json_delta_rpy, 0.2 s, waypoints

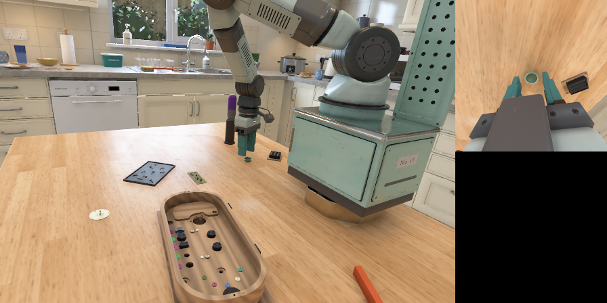R 88 -340 44, -4 1 -100, -90 -44 3, 46. Camera 606 414 370, -47 -81 -35, -87 48 7

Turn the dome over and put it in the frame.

{"arm": {"position": {"x": 0.2, "y": -0.3, "z": 0.0}, "rotation": {"roll": 0.0, "pitch": 0.0, "yaw": -0.2}}}
